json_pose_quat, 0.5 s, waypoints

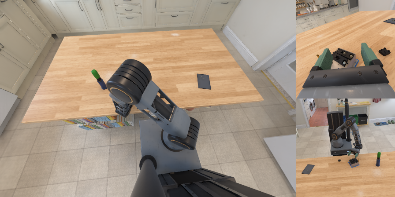R 386 176 96, 83 -56 -7, -56 -83 0, 80. Base. Camera 4 160 654, 47 -5 -88, -11 -99 0
{"arm": {"position": [0.386, 0.176, 0.096], "rotation": [0.198, 0.698, -0.214, 0.654], "gripper": 0.080}, "base": [0.000, 0.000, 0.000]}

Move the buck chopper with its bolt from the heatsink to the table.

{"arm": {"position": [0.399, 0.174, 0.095], "rotation": [0.225, 0.731, -0.426, 0.483]}}
